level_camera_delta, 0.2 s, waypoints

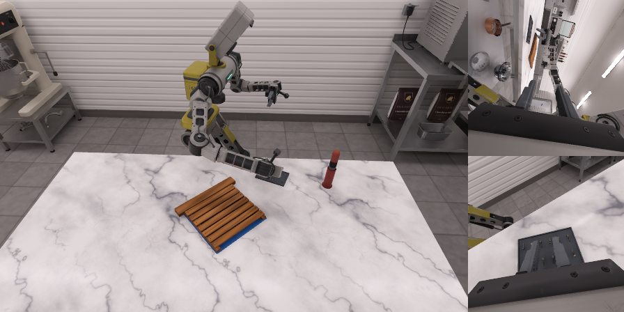R 180 932 983, 33 65 68, 90 0 -44, 26. L 200 848 1478, -32 -1 -95, 0 -100 1, 40. Base. Camera 987, -1 65 76, 100 1 0

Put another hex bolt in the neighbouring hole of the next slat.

R512513516506500497500 L500500500 B500500500
